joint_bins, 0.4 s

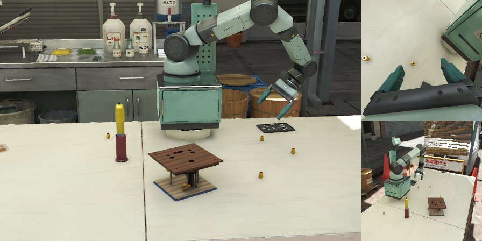R joints -58 59 32 98 -36 78 -31, 106 325 135, 11 -64 -76, -65 -62 44, 94. Camera 1838 -210 707, -94 9 -33, 9 100 1

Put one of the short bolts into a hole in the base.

100 127 132 115 128 103 186 254
